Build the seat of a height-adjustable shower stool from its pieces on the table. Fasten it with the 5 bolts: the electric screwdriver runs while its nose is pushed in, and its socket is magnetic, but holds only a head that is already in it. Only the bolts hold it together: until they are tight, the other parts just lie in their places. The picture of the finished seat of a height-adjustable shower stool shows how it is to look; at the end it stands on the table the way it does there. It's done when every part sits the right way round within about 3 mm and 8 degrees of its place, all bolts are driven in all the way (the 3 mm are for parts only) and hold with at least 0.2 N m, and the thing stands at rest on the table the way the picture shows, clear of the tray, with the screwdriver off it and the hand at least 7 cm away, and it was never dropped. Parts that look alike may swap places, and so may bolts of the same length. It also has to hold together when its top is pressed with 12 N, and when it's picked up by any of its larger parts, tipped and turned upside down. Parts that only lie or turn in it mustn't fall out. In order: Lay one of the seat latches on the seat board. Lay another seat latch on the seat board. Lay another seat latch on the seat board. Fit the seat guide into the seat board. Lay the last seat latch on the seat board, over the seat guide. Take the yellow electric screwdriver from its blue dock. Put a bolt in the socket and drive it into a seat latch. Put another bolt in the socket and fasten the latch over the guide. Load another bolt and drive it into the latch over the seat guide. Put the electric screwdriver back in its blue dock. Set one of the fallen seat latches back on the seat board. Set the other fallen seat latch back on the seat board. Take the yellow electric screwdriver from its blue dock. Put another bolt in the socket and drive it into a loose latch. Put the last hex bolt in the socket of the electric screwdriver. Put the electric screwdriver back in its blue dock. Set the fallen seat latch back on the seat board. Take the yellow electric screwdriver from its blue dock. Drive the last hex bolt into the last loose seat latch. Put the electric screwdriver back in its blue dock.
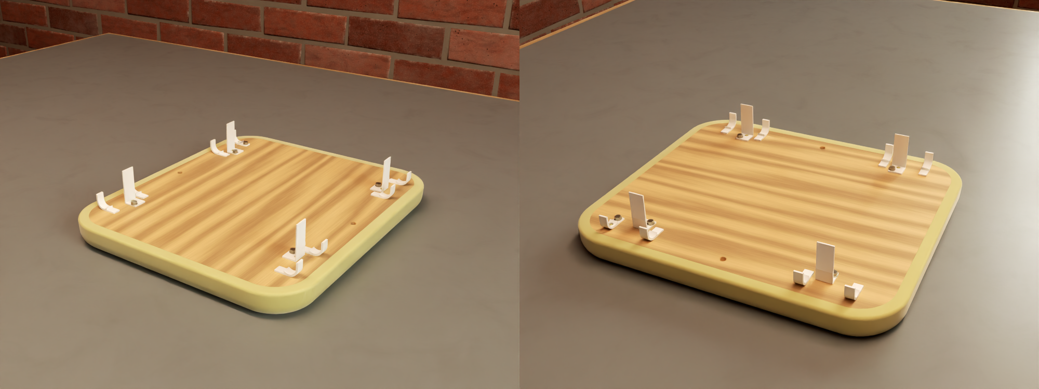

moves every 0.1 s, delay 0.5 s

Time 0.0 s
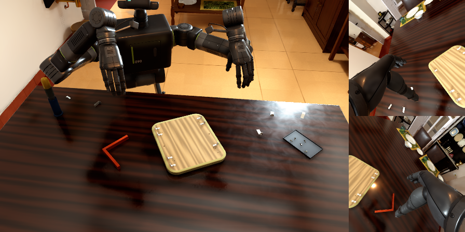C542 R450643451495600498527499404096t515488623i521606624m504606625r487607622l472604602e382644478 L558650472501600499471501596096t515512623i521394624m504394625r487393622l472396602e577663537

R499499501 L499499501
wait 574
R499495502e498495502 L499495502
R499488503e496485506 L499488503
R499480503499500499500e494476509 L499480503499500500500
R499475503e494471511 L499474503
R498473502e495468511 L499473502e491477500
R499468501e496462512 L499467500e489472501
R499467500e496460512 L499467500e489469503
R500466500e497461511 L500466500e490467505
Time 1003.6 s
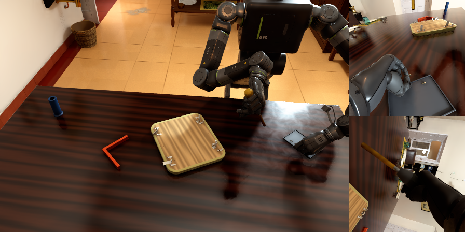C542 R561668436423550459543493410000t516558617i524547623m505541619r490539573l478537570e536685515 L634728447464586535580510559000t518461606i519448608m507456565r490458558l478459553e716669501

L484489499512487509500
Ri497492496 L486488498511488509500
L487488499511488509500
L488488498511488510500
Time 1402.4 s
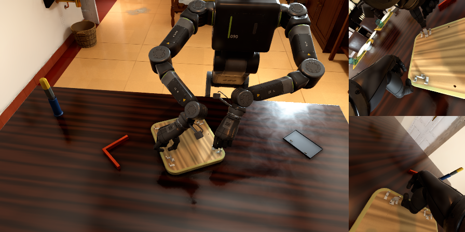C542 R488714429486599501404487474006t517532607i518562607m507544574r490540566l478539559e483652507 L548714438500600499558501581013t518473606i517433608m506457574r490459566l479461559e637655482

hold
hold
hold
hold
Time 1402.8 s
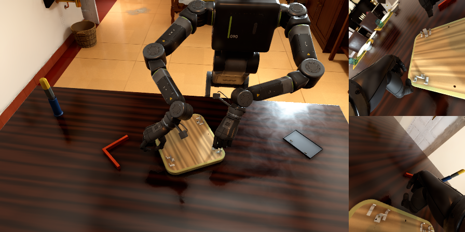C542 R475716430486599502404487474006t517532607i518562607m507544574r490540566l478539559e478651511 L548714438500600499558501581013t518473606i517433608m506457574r490459566l479461559e637655482

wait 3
B499496500
B497490500
B494483500
B492476500
R498499502 B490469501
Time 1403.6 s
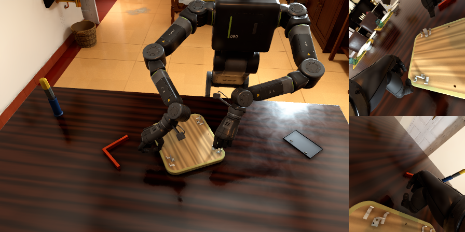C542 R474718430486599502404487474006t517532607i518562607m507544574r490540566l478539559e478652511 L548714438500600499558501581013t518473606i517433608m506457574r490459566l479461559e637655482

B488463501
B486458501
B485454501
B484448501
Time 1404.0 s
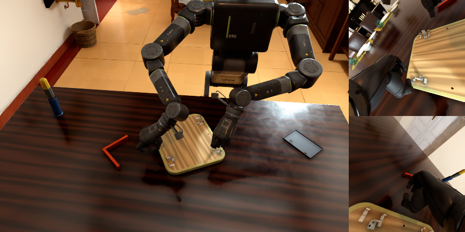C542 R471718431486599502404487474006t517532607i518562607m507544574r490540566l478539559e474652513 L545714440500600499558501581013t518473606i517433608m506457574r490459566l479461559e633655484

B482445500
B481442500
B480439501
B480437502
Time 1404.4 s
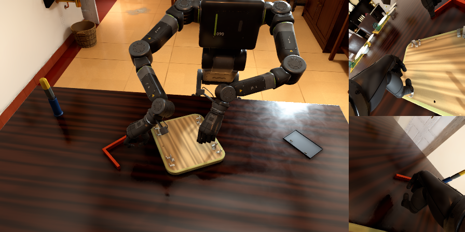C542 R456718438486599501404487474006t517532607i518562607m507544574r490540566l478539559e459652519 L530714447500600499558501582013t518473606i517433608m506457574r490459566l479461559e619655490

B480437501
B479436501
B479436501
B480438501
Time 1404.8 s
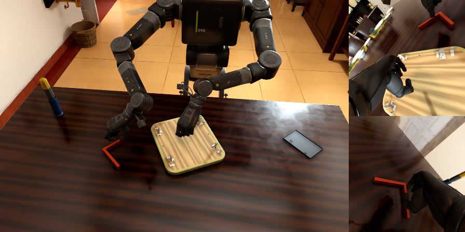C542 R433718448486599502404487474006t517532607i518562607m507544574r490540566l478539559e437652529 L508714457500600499558501582013t518473606i517433608m506457574r490459566l479461559e596655501

B481440501
B481442501
B482445501
B484450500
